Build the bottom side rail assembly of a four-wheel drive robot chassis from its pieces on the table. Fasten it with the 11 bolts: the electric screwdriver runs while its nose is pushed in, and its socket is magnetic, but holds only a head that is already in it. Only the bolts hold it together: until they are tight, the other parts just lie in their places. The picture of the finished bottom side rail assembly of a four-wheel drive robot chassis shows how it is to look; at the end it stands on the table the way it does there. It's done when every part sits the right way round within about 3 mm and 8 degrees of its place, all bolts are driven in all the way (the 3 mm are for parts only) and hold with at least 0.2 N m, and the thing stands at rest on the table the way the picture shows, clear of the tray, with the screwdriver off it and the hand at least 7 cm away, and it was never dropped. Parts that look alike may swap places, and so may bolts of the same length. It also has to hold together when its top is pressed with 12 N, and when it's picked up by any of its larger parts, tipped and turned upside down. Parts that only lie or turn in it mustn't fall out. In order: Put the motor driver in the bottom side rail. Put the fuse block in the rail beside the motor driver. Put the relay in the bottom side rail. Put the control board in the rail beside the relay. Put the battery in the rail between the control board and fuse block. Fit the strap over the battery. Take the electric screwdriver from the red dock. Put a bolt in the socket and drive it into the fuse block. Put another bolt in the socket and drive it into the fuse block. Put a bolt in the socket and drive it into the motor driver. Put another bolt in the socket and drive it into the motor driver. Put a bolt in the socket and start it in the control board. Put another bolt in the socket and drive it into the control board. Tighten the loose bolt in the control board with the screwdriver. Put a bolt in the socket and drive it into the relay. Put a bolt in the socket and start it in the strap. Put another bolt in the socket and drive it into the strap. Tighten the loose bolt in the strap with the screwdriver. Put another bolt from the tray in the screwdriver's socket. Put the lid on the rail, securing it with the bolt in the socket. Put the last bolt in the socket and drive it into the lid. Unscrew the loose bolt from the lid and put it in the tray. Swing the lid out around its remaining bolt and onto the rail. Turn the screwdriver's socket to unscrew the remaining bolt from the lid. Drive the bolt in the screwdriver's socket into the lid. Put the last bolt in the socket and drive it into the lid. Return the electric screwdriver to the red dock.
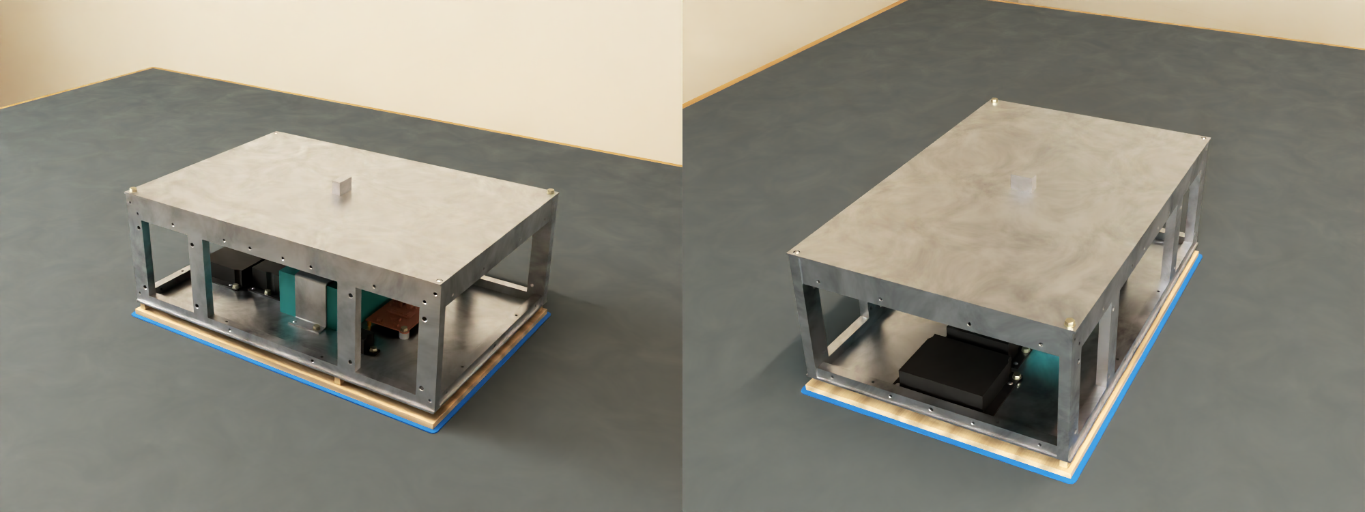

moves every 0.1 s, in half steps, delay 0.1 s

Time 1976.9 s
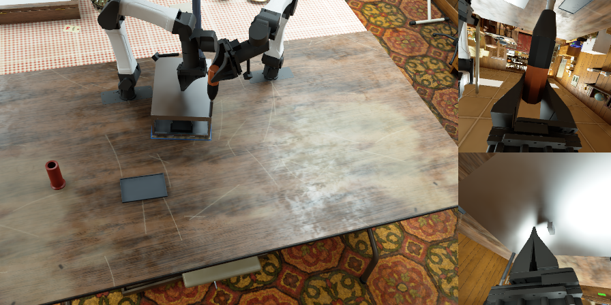C551 R484795556514594470516528595000 L509753526412530464538500408034

hold
hold
hold
hold
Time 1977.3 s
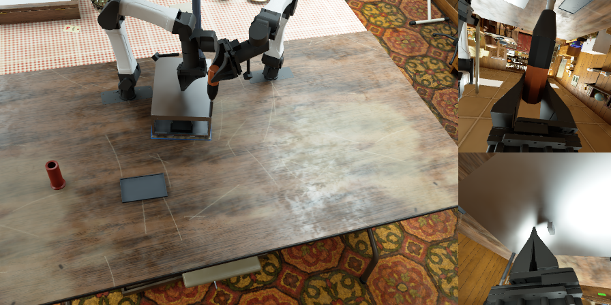C551 R484795556514594470516528595000 L509753526412530464538500408034

hold
hold
hold
hold
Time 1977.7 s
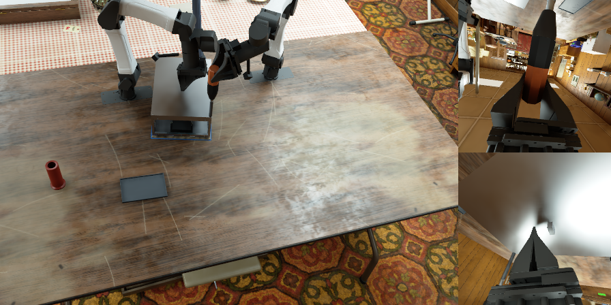C551 R484795556514594470516528595000 L509753526412530464538500408034

hold
hold
hold
hold
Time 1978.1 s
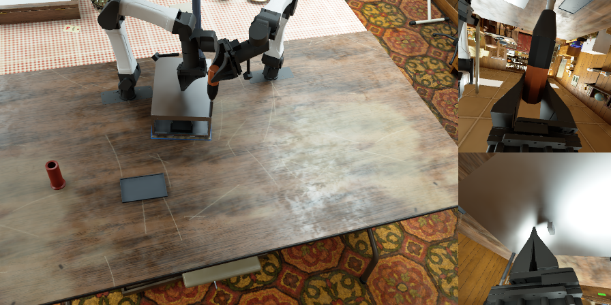C551 R484795556514594470516528595000 L509753526412530464538500408034

hold
hold
hold
hold
